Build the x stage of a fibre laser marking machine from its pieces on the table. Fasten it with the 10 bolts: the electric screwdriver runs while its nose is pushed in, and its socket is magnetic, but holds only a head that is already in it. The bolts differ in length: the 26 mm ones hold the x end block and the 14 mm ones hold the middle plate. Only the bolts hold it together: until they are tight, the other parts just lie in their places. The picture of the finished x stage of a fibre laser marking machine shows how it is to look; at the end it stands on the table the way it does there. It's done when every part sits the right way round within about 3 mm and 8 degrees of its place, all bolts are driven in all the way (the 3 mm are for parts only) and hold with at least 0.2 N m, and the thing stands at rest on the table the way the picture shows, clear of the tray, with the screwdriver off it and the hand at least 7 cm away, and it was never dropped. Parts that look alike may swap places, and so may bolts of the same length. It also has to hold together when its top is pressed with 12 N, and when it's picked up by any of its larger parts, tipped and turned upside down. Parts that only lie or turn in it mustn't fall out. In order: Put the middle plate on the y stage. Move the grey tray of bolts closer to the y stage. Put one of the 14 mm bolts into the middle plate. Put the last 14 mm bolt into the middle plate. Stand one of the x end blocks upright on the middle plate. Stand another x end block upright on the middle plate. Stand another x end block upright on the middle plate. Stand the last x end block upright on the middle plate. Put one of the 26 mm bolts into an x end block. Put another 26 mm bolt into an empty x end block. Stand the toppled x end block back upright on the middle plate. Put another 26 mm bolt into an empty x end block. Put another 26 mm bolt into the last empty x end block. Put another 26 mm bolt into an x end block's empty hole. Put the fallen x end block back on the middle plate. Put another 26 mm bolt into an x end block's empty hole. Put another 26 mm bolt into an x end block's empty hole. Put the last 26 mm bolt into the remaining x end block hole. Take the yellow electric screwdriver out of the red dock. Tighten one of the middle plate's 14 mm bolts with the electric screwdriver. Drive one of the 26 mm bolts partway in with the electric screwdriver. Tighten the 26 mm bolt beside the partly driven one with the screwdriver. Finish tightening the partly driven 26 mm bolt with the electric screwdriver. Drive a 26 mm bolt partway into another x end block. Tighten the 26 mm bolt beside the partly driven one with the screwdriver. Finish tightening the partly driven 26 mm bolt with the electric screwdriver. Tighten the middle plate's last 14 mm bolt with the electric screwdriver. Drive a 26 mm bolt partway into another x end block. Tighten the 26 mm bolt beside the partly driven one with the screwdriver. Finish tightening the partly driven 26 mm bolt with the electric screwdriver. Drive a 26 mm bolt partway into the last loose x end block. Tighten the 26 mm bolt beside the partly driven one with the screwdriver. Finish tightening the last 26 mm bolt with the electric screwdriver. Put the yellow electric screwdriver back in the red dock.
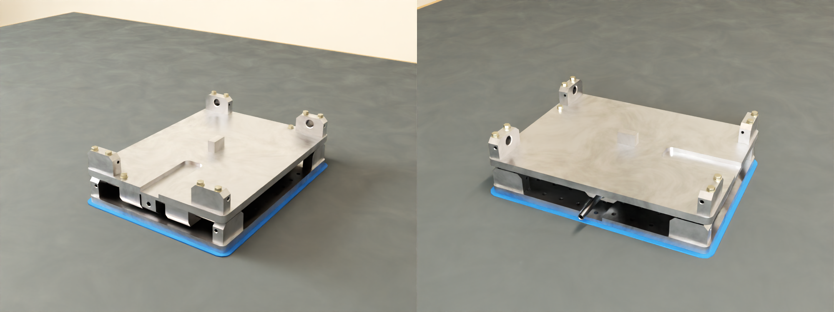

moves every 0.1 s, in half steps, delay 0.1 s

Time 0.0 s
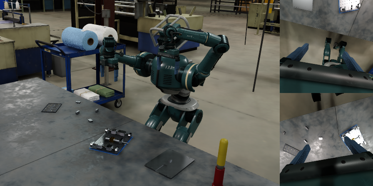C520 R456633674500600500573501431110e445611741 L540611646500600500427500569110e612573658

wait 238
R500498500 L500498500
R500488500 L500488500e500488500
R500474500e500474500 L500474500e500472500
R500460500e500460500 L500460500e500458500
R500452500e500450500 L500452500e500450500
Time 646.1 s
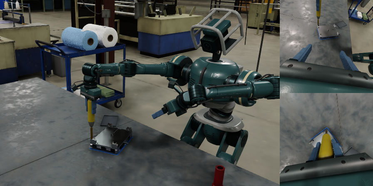C520 R442651591499600500427500569034e485610650 L525631547443563553568500573090e631589525

hold
hold
hold
hold
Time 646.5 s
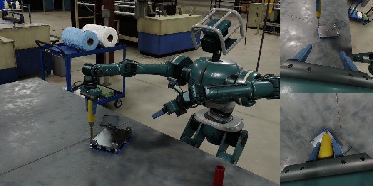C520 R442651591499600500427499569034e485610650 L525631547443563553568500573090e631589525

hold
hold
hold
hold
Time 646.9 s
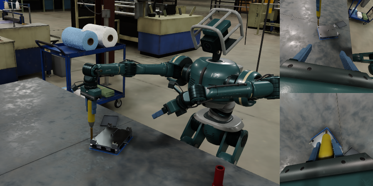C520 R442651591499600500427499569034e485610650 L525631547443563553568500573090e631589525

hold
hold
hold
R500514500
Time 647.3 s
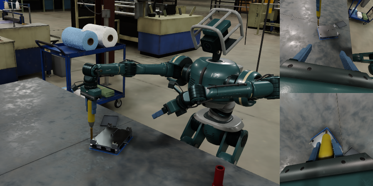C520 R442651591499600500427499569034e485610650 L525631547443563553568500573090e631589525

hold
hold
hold
hold
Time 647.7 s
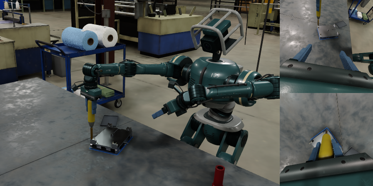C520 R442651591499600500427499569034e485610651 L525631547443563553568500573090e631589525

hold
hold
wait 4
R498510500
R498506500
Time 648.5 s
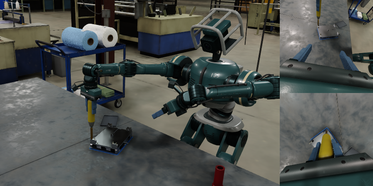C520 R442651591499600500427499569034e485610651 L525631547443563553568500573090e631589525

R500496500
R502488500
R506482501
R514472499
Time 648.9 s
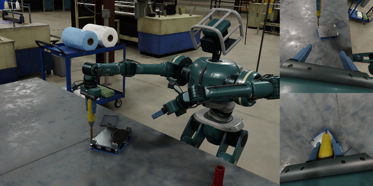C520 R442650591499600500428499569034e485610650 L525631547443563553568500573090e631589525

R520472496 L502498500
R519486496
R510496497
R506500499
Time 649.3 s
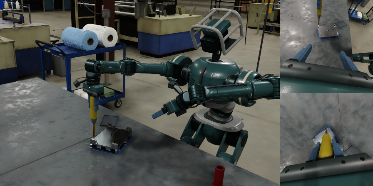C520 R446646590500600500428500569034e485608651 L525631547443563553568500573090e631589525

hold
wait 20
R500498500
R500504498
R498510496
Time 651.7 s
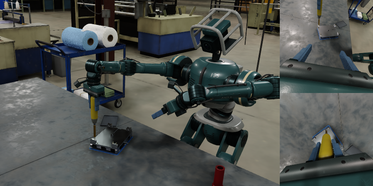C520 R446646590500600500428500569034e485608652 L525631547443563553568500573090e631589525

R498508496
R500504498
hold
hold
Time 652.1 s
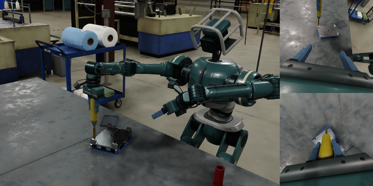C520 R446648589500600500428500569034e485609651 L525631547443563553568500573090e631589525

R500498502
hold
R500500500
hold
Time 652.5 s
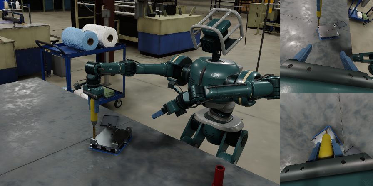C520 R446649590500600500428500569034e485609651 L525631547443563553568500573090e631589525

hold
hold
hold
hold
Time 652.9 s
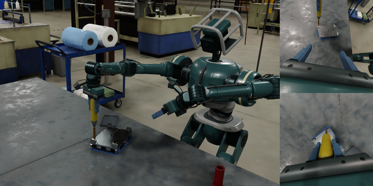C520 R446649590500600500428500569034e485609651 L525631547443563553568500573090e631589525

hold
hold
hold
hold
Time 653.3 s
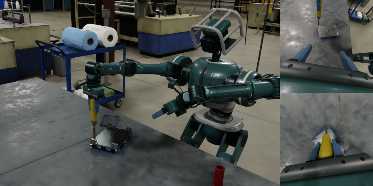C520 R446649590500600500428500569034e485609651 L525631547443563553568500573090e631589525

hold
hold
hold
hold
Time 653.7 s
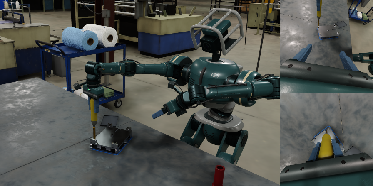C520 R446649590500600500428500569034e485609651 L525631547443563553568500573090e631589525

hold
hold
hold
hold
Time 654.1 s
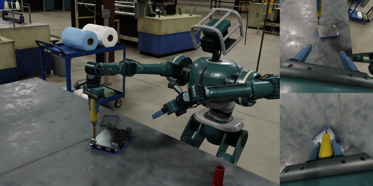C520 R446649590500600500428500569034e485609651 L525631547443563553568500573090e631589525

R502498500
hold
R502498498
hold
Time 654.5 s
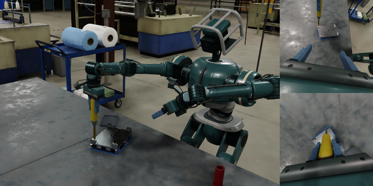C520 R446649590500600500428500569034e485609651 L525631547443563553568500573090e631589525

hold
hold
hold
hold
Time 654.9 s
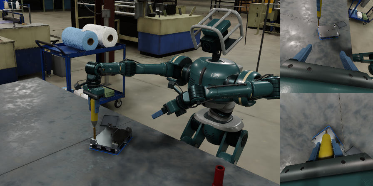C520 R446649589500600500428499569034e485609651 L525631547443563553568500573090e631589525

hold
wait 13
R500502500
R500506500
R500512502
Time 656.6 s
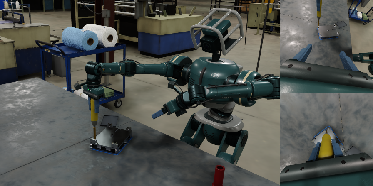C520 R446649589500600500428499569034e485609651 L525631547443563553568500573090e631589525

hold
R498510502
R498508500
R500510500
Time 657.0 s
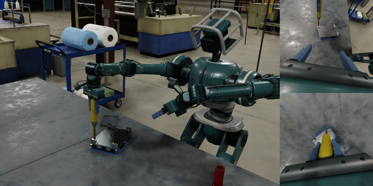C520 R446650590500600500428500569034e485610651 L525631547443563553568500573090e631589525

R500512500
hold
R498510500500500498500
R498512500
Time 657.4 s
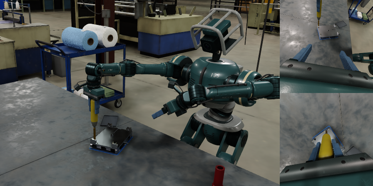C520 R446650590499600500428500569034e485610651 L525631547443563553568500573090e631589525

R500512500
hold
R500512502
hold
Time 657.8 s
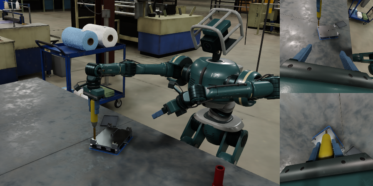C520 R446650590500600500427500569034e485610651 L525631547443563553568500573090e631589525

R500512500
R500514500
hold
hold
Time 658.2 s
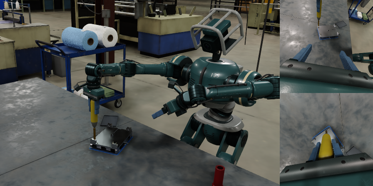C520 R446650590500600500427500569034e485610651 L525631547443563553568500573090e631589525

hold
hold
R500514500
hold
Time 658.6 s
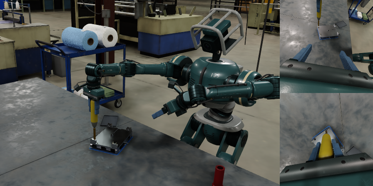C520 R446651590500600500427500569034e485610651 L525631547443563553568500573090e631589525

hold
hold
hold
R500514500
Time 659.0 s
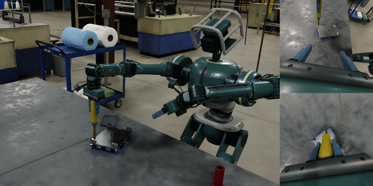C520 R446651590500600500427500569034e485611651 L525631547443563553568500573090e631589525

hold
hold
hold
R500514500
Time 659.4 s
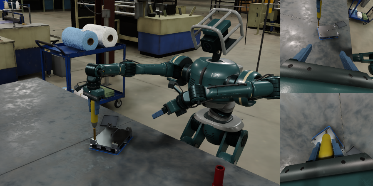C520 R446651590500600500427500569034e485611651 L525631547443563553568500573090e631589525

hold
hold
R500514500
hold
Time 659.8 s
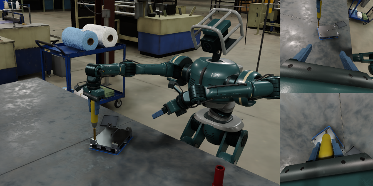C520 R446651590500600500428500569034e485611651 L525631547443563553568500573090e631589525

R500514500
hold
hold
R500514500
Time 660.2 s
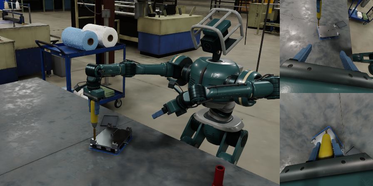C520 R446651590500600500427500569034e485611651 L525631547443563553568500573090e631589525

hold
hold
hold
hold
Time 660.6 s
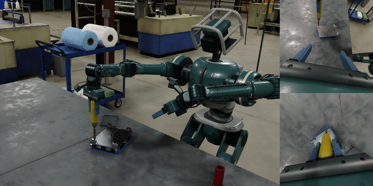C520 R446651590500600500427500569034e485611651 L525631547443563553568500573090e631589525

hold
hold
hold
hold
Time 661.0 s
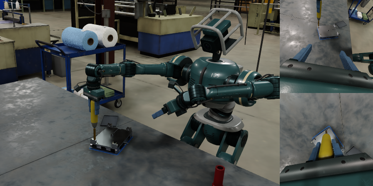C520 R446651590500600500428500569034e485611651 L525631547443563553568500573090e631589525

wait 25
R498512500
R500508500
R502498500
R504486498
R517478494
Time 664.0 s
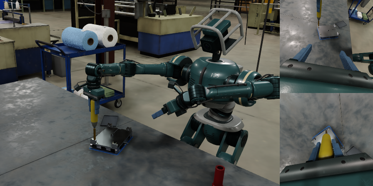C520 R446650590500600500428500569034e485610651 L525631547443563553568500573090e631589525

R533464487
R554458481
R567468477
R573480475
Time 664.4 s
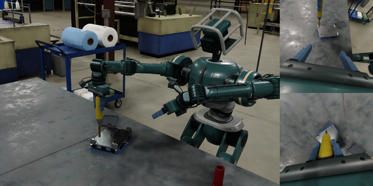C520 R455644586500600500428500569034e485608651 L525631547443563553568500573090e631589525

R573488475e500494500
R560500482e500490502
R541512488
R523518494
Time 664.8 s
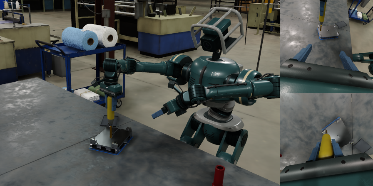C520 R469643582500600500428500569034e485607652 L525631547443563553568500573090e631589524

R508510497
R502504498
hold
hold
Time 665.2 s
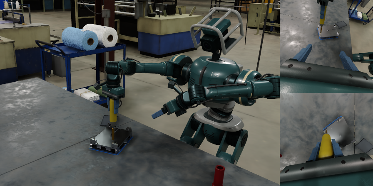C520 R471645581500600500428500569034e485608652 L525631547443563553568500573090e631589524

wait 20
R500502500
R500508498
R500512498
R500508498
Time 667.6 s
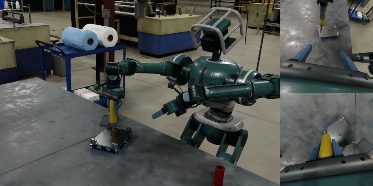C520 R471646581500600500428500569034e485608652 L525631547443563553568500573090e631589524

hold
R502498500
R502500500
hold
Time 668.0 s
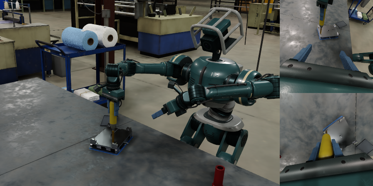C520 R471648581500600500427500569034e485609652 L525631547443563553568500573090e631589524

hold
hold
hold
hold
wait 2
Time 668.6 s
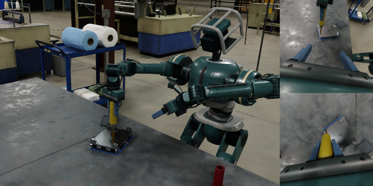C520 R471648581500600500428500569034e485609652 L525631547443563553568500573090e631589524

hold
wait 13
R498498500
hold
R498498498
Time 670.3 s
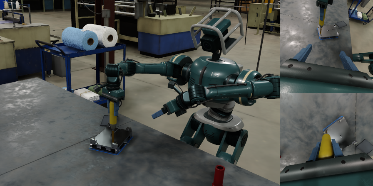C520 R470648581500600500428500569034e485609652 L525631547443563553568500573090e631589524

R498498498
hold
hold
hold
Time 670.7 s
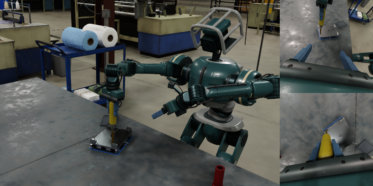C520 R470648580500600500427500569034e485609651 L525631547443563553568500573090e631589524

hold
hold
hold
hold
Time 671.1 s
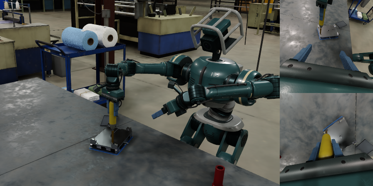C520 R470648580500600500427500569034e485609651 L525631547443563553568500573090e631589524

hold
hold
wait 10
R500498500
hold
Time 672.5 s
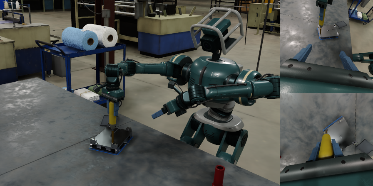C520 R470648580500600500428500569034e485609651 L525631547443563553568500573090e631589524

R498500500
hold
R500500500
hold
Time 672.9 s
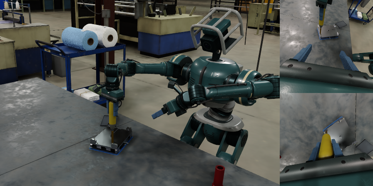C520 R470648580500600500427500569034e485609651 L525631547443563553568500573090e631589524

hold
hold
hold
hold
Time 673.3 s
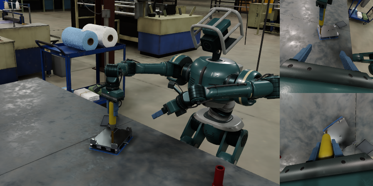C520 R470648580500600500427500569034e485609651 L525631547443563553568500573090e631589524

hold
hold
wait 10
R500504500
R502506502
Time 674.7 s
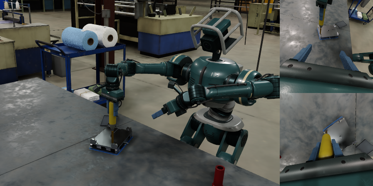C520 R470648580500600500428500569034e485609651 L525631547443563553568500573090e631589524

R502508502
R500510502
R500510500
R502510500
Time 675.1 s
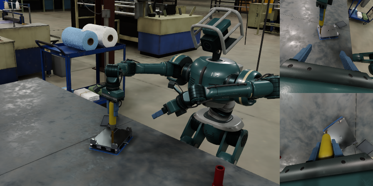C520 R470648580500600499428500569034e485610652 L525631547443563553568500573090e631589524

R502510500
hold
R500512502
hold
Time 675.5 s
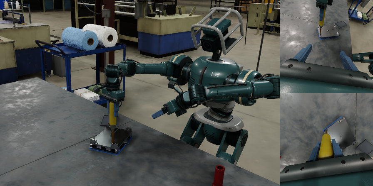C520 R470649580500600500428500569034e485610652 L525631547443563553568500573090e631589524

hold
R500512500
hold
R498512500
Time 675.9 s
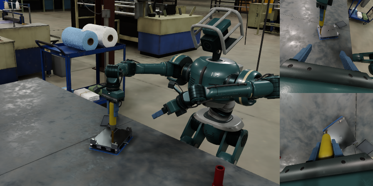C520 R470649581500600500428500569034e485610652 L525631547443563553568500573090e631589524

R498510498
hold
R500512498
hold
